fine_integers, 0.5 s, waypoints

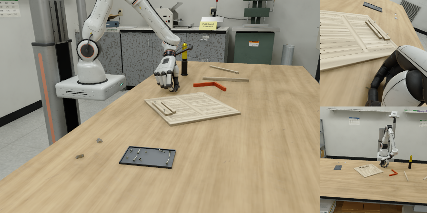R 538 0 759, 25 -8 -96, -17 -99 4, 0, tips 25 55 154, 26 76 156, 9 62 97, -14 58 86, -30 57 78. Base. Camera 859 -1297 1167, -28 90 -34, 96 29 -1
53765,19,75881,30445,-2462,3998,0,2474,5517,15444,2633,7649,15638,929,6162,9714,-1393,5814,8630,-3033,5731,7808,0,0,0

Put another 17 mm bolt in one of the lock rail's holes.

53801,-68,78592,30438,-2460,4010,0,2485,5633,15355,2653,7483,15563,917,6165,9776,-1401,5826,8594,-3016,5715,7847,4,0,0
